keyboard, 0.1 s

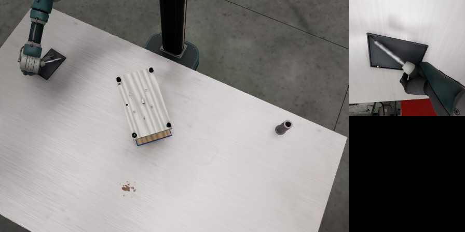R -694 1268 699, -55 34 76, -1 91 -41, 0, tips 35 64 102, 20 38 67, 5 37 67, -9 33 62, -22 32 59. Base. Camera 1310, 1 95 31, 100 -1 0

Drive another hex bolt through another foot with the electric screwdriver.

> r1 i1
